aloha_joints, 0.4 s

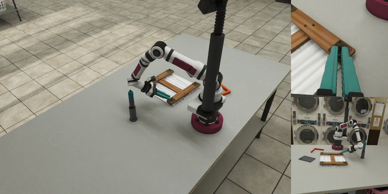R joints -20 61 89 -53 103 -32, 269 6 52, -61 -59 -54, -60 78 -17, 6. Camera -442 906 975, 55 -55 -62, -73 -68 -5
[-0.343, 1.062, 1.557, -0.920, 1.797, -0.563, 0.08]

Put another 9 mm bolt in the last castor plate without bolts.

[-0.341, 1.070, 1.555, -0.912, 1.782, -0.557, 0.00]
